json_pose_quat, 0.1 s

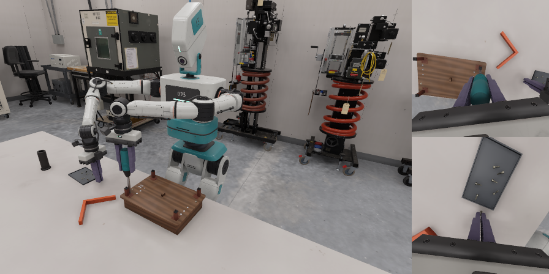R 477 -284 13, -1 8 -100, -99 -14 0, 4. L 523 -16 190, 1 0 -100, 26 -97 1, 37. Base. Camera 1070 628 687, -81 -42 -40, -48 88 4
{"right": {"position": [0.477, -0.284, 0.013], "rotation": [0.028, -0.755, 0.654, 0.030], "gripper": 0.004}, "left": {"position": [0.523, -0.016, 0.190], "rotation": [0.002, 0.992, 0.130, 0.004], "gripper": 0.037}, "base": [0.000, 0.000, 0.000]}

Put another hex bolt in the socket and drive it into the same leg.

{"right": {"position": [0.477, -0.283, 0.012], "rotation": [0.020, -0.755, 0.655, 0.024], "gripper": 0.007}, "left": {"position": [0.523, -0.016, 0.188], "rotation": [0.002, 0.992, 0.129, 0.004], "gripper": 0.000}}
